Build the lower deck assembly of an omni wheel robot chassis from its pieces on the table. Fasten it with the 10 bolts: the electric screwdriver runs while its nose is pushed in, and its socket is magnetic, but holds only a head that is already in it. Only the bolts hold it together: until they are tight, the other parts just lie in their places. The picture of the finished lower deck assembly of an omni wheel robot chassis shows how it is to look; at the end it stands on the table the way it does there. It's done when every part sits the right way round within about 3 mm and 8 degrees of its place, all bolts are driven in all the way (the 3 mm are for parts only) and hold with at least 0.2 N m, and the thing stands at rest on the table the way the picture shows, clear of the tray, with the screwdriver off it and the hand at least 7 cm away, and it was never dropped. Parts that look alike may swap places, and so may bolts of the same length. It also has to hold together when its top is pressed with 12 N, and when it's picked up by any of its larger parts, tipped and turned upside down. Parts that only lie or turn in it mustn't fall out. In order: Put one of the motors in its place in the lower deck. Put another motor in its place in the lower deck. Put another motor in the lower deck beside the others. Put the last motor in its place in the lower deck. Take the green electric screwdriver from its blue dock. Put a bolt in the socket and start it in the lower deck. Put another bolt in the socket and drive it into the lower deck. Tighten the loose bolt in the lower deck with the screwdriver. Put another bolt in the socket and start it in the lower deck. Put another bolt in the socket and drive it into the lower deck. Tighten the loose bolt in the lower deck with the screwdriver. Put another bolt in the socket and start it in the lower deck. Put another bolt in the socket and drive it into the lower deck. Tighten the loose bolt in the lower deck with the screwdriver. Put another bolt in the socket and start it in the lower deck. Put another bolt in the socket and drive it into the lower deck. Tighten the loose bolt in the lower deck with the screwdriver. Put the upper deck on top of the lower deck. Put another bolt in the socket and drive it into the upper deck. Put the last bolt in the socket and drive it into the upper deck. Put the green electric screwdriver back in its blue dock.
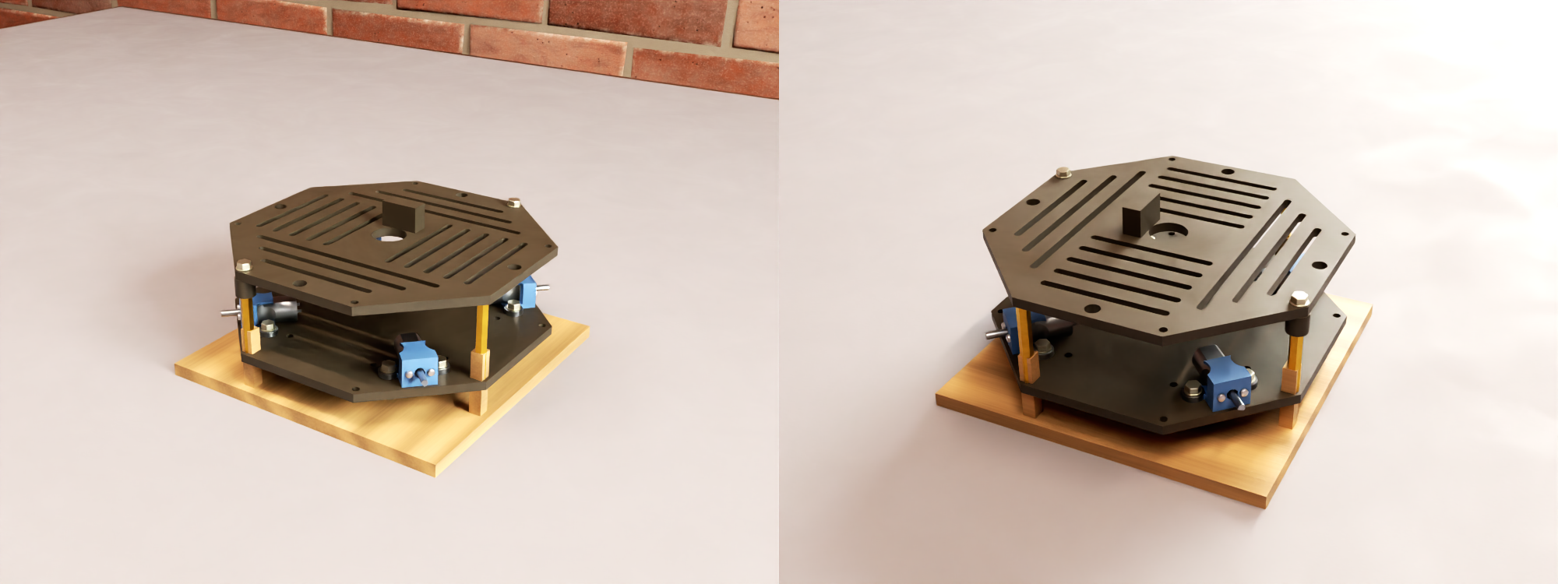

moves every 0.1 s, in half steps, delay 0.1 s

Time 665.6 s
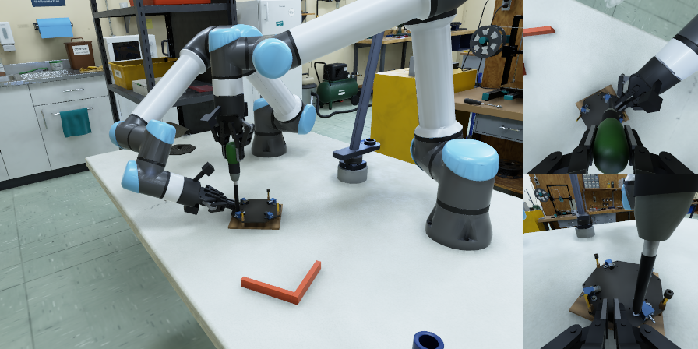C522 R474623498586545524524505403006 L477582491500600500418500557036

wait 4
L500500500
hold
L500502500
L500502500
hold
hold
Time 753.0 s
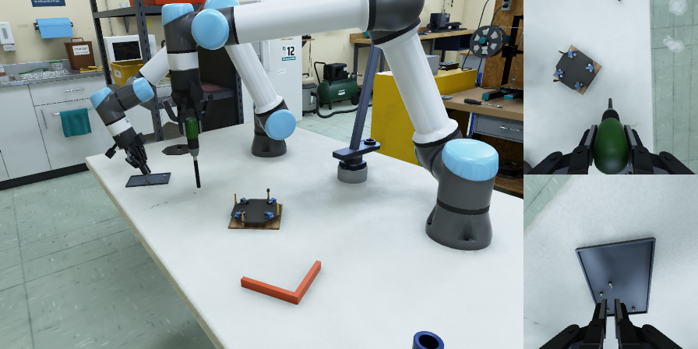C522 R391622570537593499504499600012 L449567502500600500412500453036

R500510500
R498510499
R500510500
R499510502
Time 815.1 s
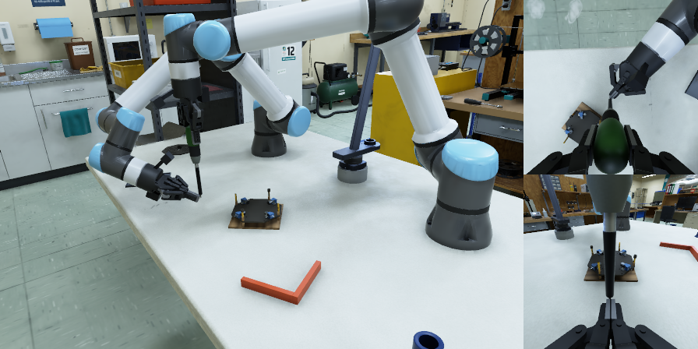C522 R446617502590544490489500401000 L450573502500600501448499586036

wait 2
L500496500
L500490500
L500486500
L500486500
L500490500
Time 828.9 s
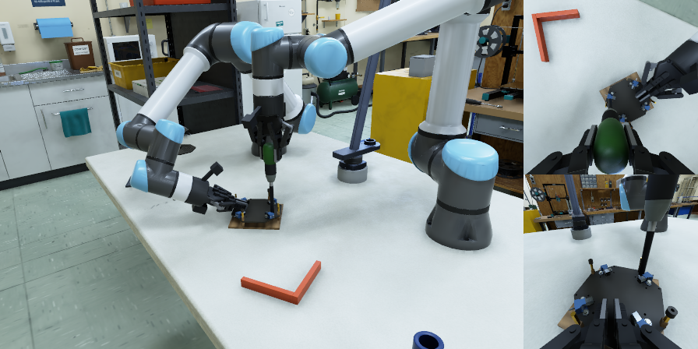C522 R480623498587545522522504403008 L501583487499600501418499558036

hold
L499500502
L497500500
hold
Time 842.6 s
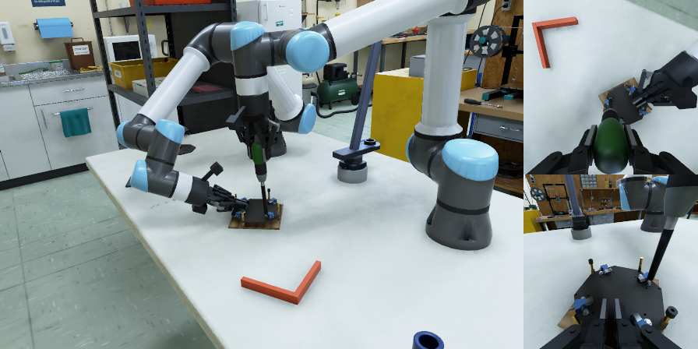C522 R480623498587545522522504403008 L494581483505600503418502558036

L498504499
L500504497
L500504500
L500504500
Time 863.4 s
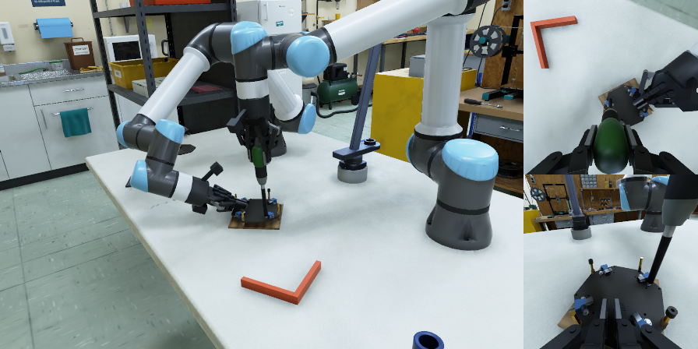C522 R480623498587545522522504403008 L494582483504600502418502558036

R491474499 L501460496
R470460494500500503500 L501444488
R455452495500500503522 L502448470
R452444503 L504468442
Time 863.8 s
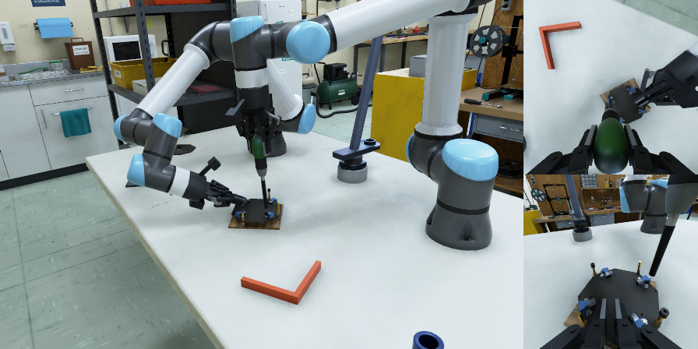C522 R476616497586546522522505403008 L495573481505600502418502558036

R457444519 L505486419500500500500
R468452539500500503500 L507490405499500502500
R471466560499502509500 L509492399498498503500
R468486578498506513500 L509494396
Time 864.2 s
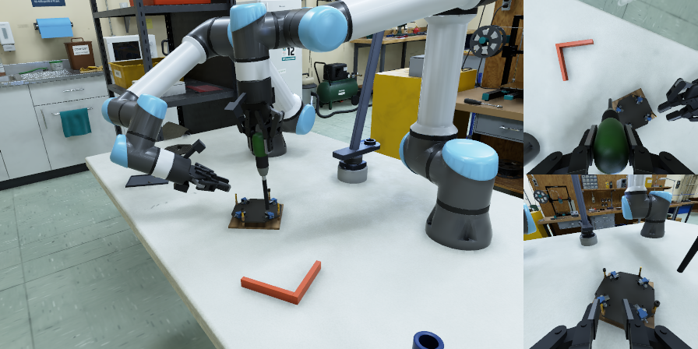C522 R467605503585548522522505403030 L496570463504600503418502558036

R463498591497506518500 L509494396496500502500
R464500594496506519500 L509494396
R461498595498506520500 L509494396
R461500595499504519500 L510494395497500500500
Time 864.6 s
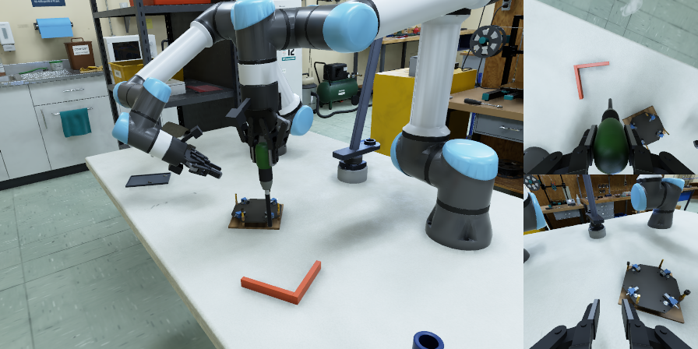C522 R459604523579559516516505401030 L498569440502600502418501557036

R462500593499504519500 L511494400496500502500
R461502595498504520500 L509494406
R459502594498504520500 L506496421
R459502594500504522500 L503498446497500500500
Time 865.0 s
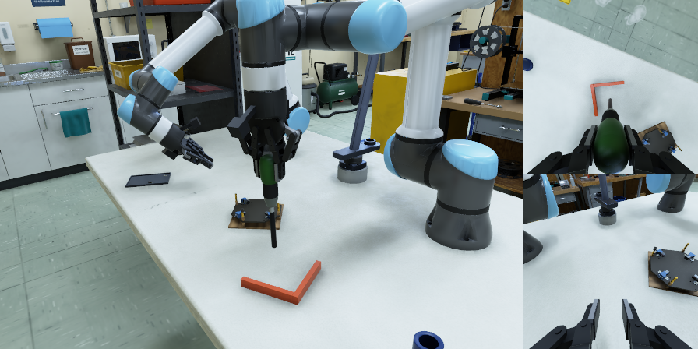C522 R449605547570571510510505401030 L500568417501600501418500558036

R460500592500504522500 L501498471
R460500592499504519500 L501496488499500502500
R459502594499504519500
R459502594501504520500
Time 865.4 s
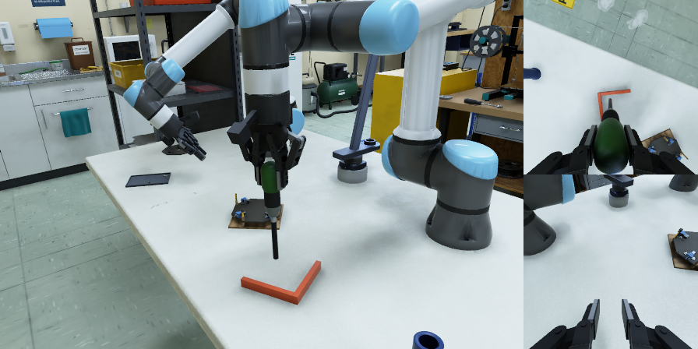C522 R441605568560580506504505400030 L501568413500600501418500558036

R460500592501506520500
R460500592501506520500
R459500594500504522500
R459498594501504520500
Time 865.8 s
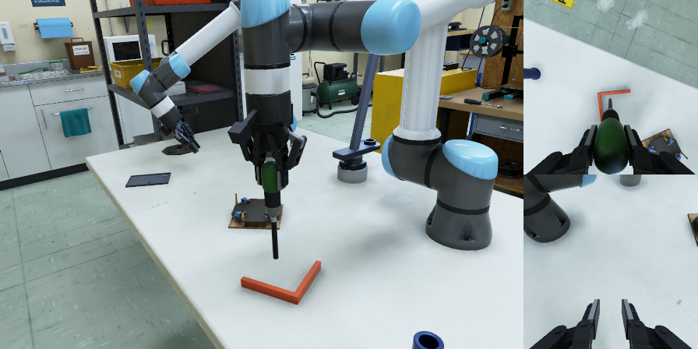C522 R433605586550587503499504400030 L501568413500600501418500558036

R458498595501504520500
R459500594501504520500
R461500595502504521500
R459500594503504519500
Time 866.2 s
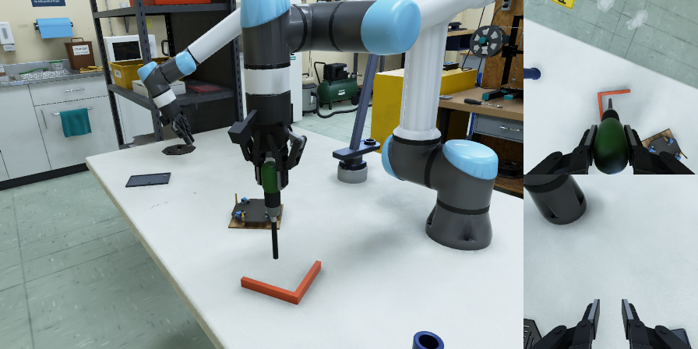C522 R425605607537593501494503400030 L501568413500600501418500558036

R458498592502504518500
R458500595502504518500
R457500594502504521500
R457500594502504521500
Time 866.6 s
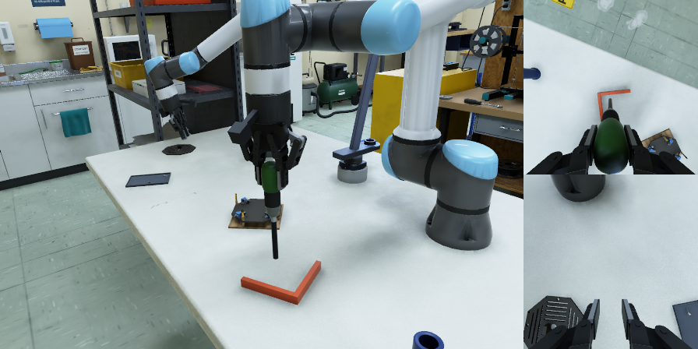C522 R416605628524597500490502401030 L501568413500600501418500557036

R458500595503504519500
R458500595503504519500
R459500591502504518500
R461502587502504518500
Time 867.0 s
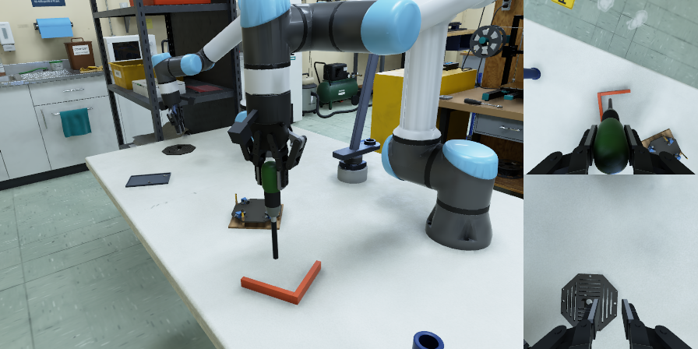C522 R407605648510600500486501401030 L501568413500600501418500557036

R469512573501504516500
R479528548502502511500
R486538527
R494538513
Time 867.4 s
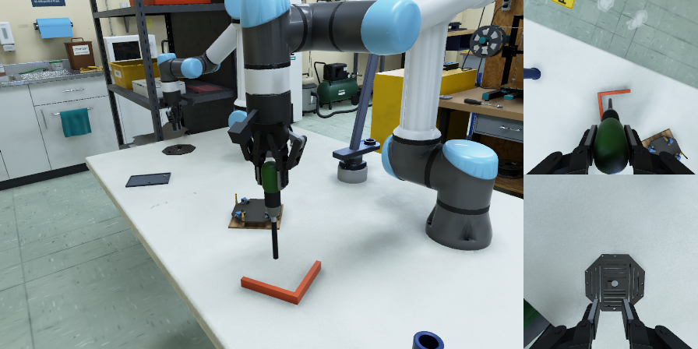C522 R401611662501600500484500401030 L501568413500600500418500557036

R498526503
hold
R498502499
hold
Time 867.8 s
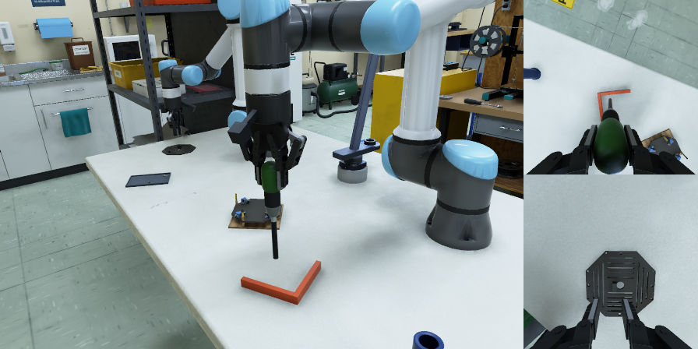C522 R401614663500600501484501401030 L501568413500600500418500557036

hold
hold
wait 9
R500502500500500500492
R502512497
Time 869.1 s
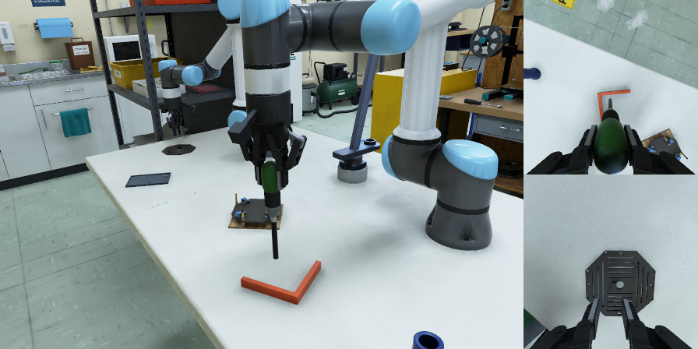C522 R401614663500600501484501401022 L501568413500600500418500557036

R505524493
R506536492500502500500
R504542491
R502538494
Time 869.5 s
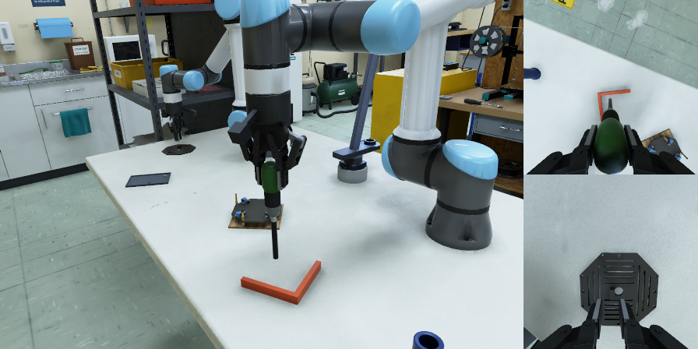C522 R402623661501600501483501401022 L501568413500600500418500557036

R501530498
R500526500
R500522500
hold
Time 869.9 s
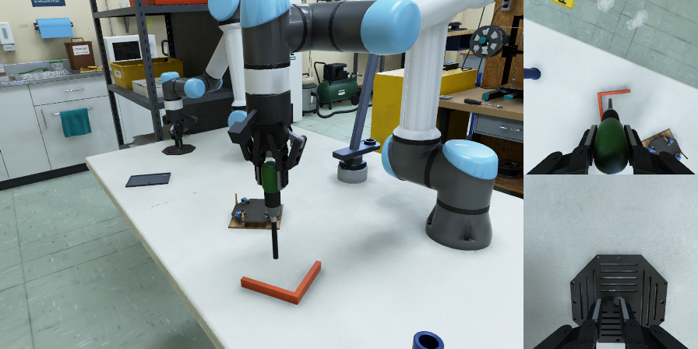C522 R402627661500600501483501401022 L501568413500600500418500557036

R500502500
hold
R500500500500500500478
hold
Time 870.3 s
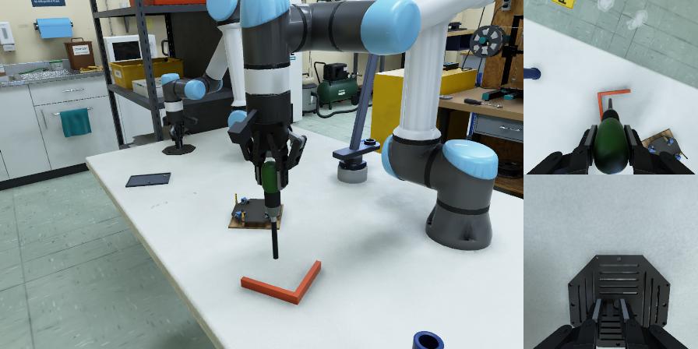C522 R402628661500600501483501401022 L501568413500600500418500557036

hold
hold
hold
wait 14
R500490500 L502498497
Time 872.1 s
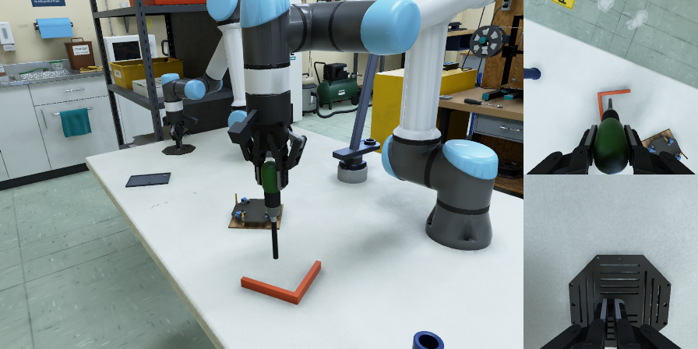C522 R402628661500600501483501401007 L501568413500600500418500557036

R500474500 L506498487
R501450498 L515500474
R503428495500500500500 L525500461
R507414483500498500500 L529498455
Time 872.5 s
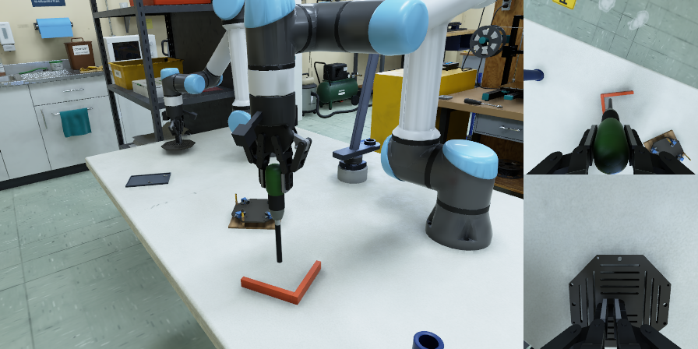C522 R403617660499600501483501401007 L504568407500600501418500557036

R516412467 L532498454
R525430449498488499500 L527498461
R535456432498472499500 L517498473
R543480420500460497500 L509498484
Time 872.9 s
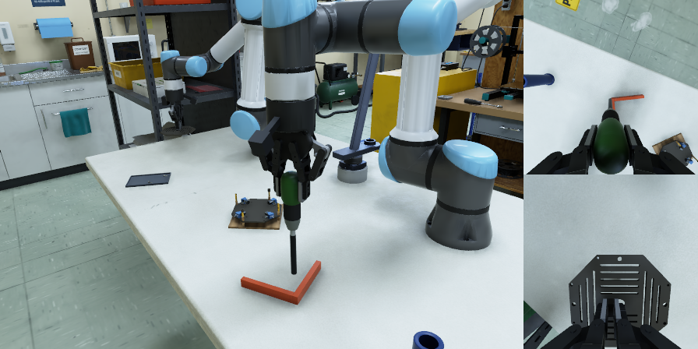C522 R408603650499600501494501400007 L510568399500600501418500558036

R546490413501452498500
R548498409498448499500
R550500408498446499500
R548502409498448499500
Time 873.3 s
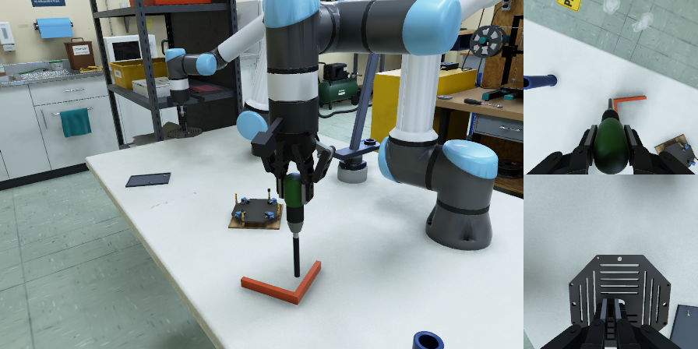C522 R420602627499600502537502407007 L510568398500600500418500557036

R550502408498448499500
R548500409498448499500
R550500408498448499500
R550500408498448499500
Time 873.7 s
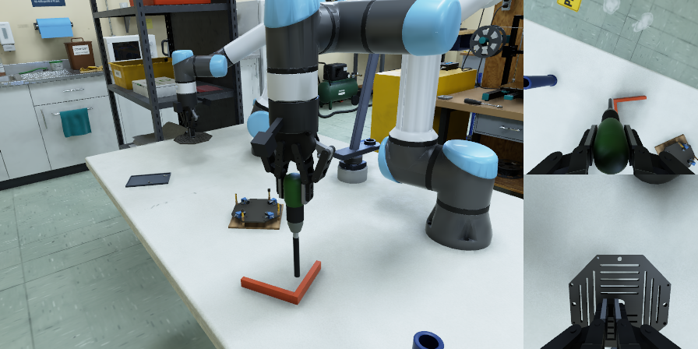C522 R430602607499600502570502428007 L510568398500600500418500557036

R547500408498448499500
R547498408497448498500
R548498409497448498500
R548500409497448500500
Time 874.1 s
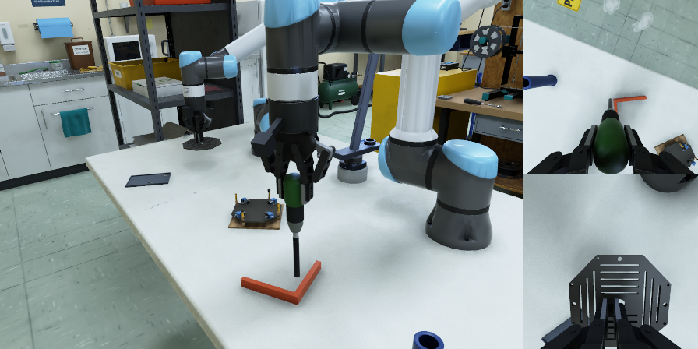C522 R440601590499600502590501457007 L510568398500600500418500557036

R548500409497448500500
R550500408498448499500
R548500407498448499500
R548500407497448498500
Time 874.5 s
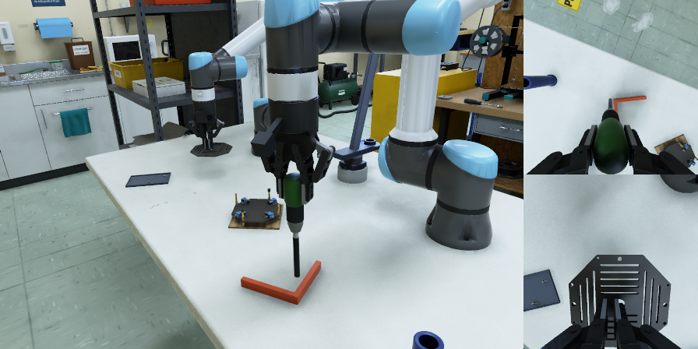C522 R452601567498600502600502500007 L510568398500600500418500557036

R548500407497446498500
R550500408498448499500
R550500408498448499500
R548500407497448498500
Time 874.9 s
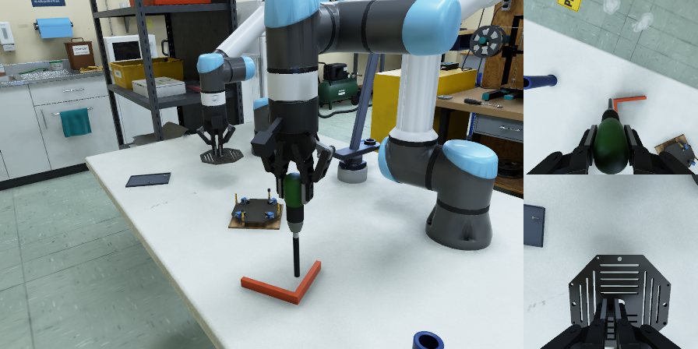C522 R461601549498600502594501535007 L510568398500600500418500557036

R548502407497448498500
R547502408498448499500
R546502405498448499500
R545502407497448498500
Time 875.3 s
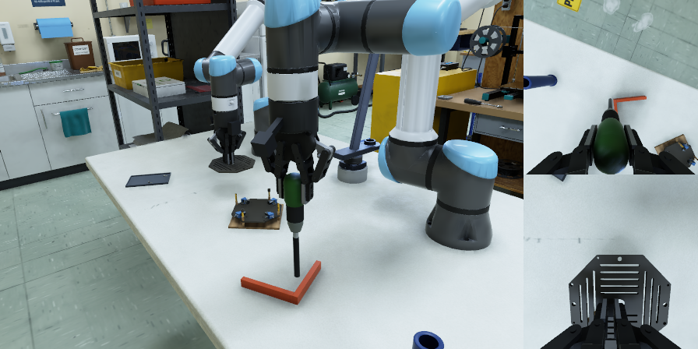C522 R472601529498600501573500569007 L510568398500600500418500557036

R547502408497448498500
R548502409498448499500
R548502409498448499500
R546502413498450499500
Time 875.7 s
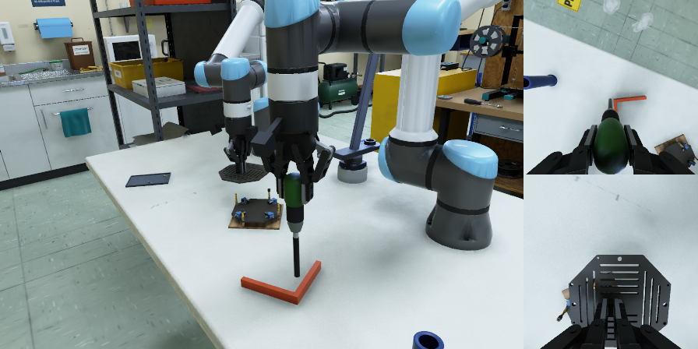C522 R482601509499600501540500592007 L510568398500600500418500557036

R543502418498454499500
R533514435498466499500
R519536459497480500500
R508546481496490499500
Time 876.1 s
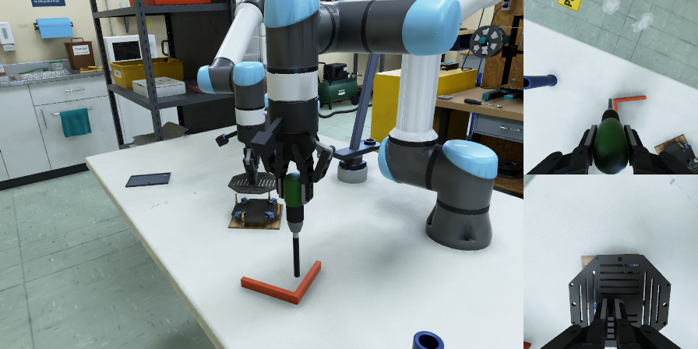C522 R490605495498600501515500599007 L510568398500600500418500558036

R503542492
R498526499
R497510500500500500500
R500502500
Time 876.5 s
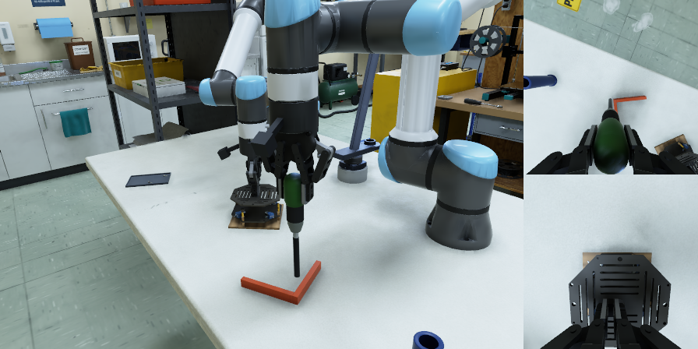C522 R490611494499600499513501599007 L510568398500600500418500557036

hold
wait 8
R499504502
R500508503
R502508501
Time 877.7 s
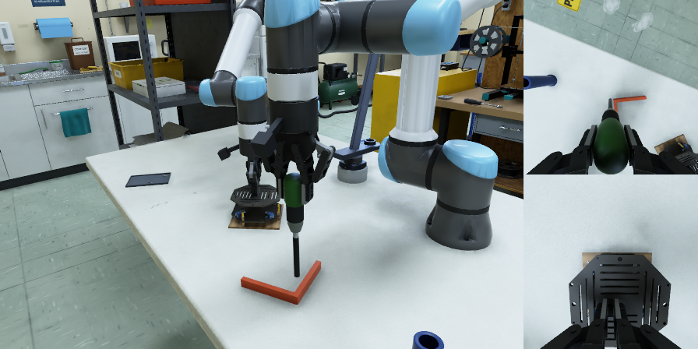C522 R490612495499600499513501599007 L510568398500600500418500557036

hold
R500504500
R500504500
R500504500
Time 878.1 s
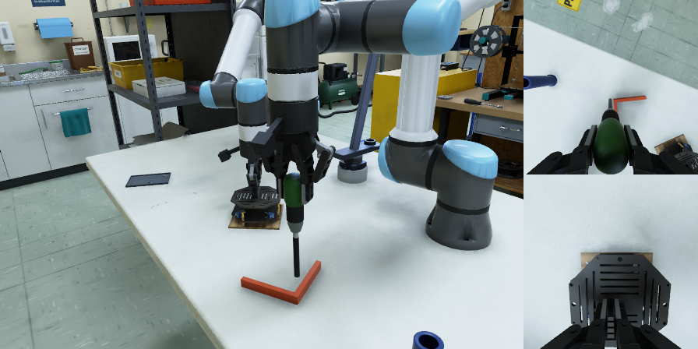C522 R490613495499600499513501599007 L510568398500600500418500557036

R500504500
R500500500
hold
hold
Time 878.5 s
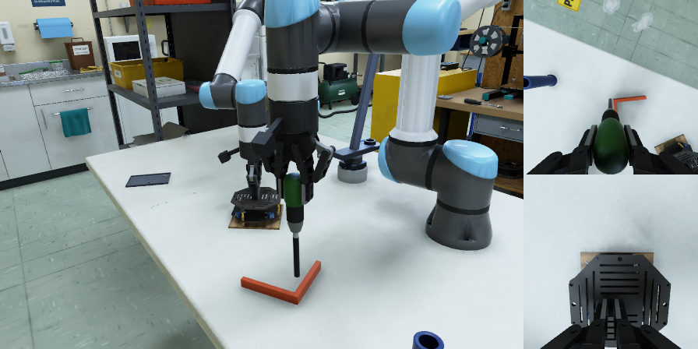C522 R490613495499600499513501599007 L510568398500600500418500557036

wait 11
R499498502
R499496502
hold
hold
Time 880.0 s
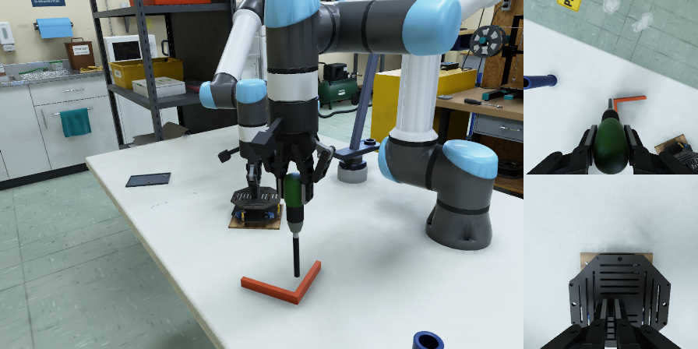C522 R490613495499600499513501599007 L510568398500600500418500557036

R501502498
hold
R500502500
hold
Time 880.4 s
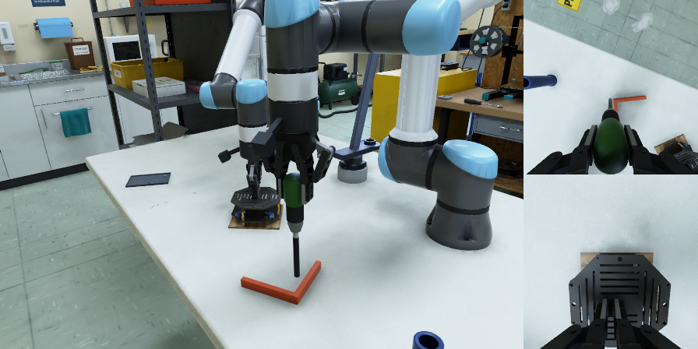C522 R490613495499600499513501599007 L510568398500600500418500557036

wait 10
R500498500
hold
R500496500
R498498499500502500500
R498500499
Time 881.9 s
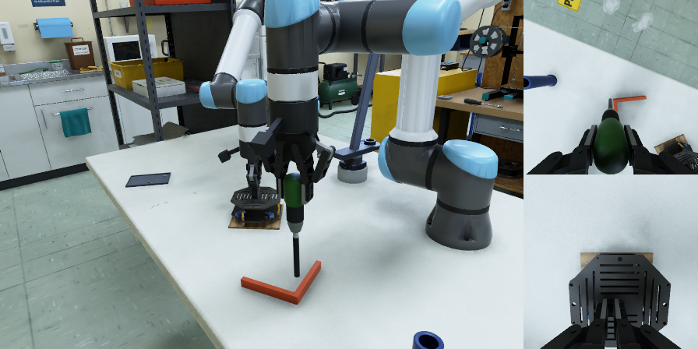C522 R490613495499600499514501599007 L510568398500600500418500557036

R500504500
hold
hold
hold
